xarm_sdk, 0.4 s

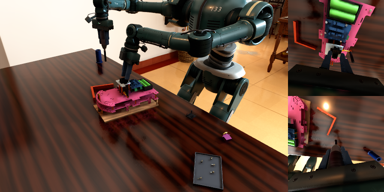R 446 -403 253, 0 0 -100, 34 -94 0, 31. L 497 -122 170, 26 -4 -96, 14 99 0, 27. Base. Camera 1024 696 634, -53 -68 -51, -79 62 0
right.set_servo_cartesian([446.0, -402.6, 253.0, -179.9, -0.3, 20.1])
right.set_gripper_position(243)
left.set_servo_cartesian([496.9, -122.3, 170.3, -179.8, 15.2, 172.0])
left.set_gripper_position(211)
base.move(0.0, 0.0, 0.0)

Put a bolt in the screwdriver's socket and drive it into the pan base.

right.set_servo_cartesian([445.7, -398.1, 253.9, -179.9, -0.3, 20.1])
right.set_gripper_position(2)
left.set_servo_cartesian([490.8, -78.5, 192.9, -175.3, 13.1, 191.1])
left.set_gripper_position(72)
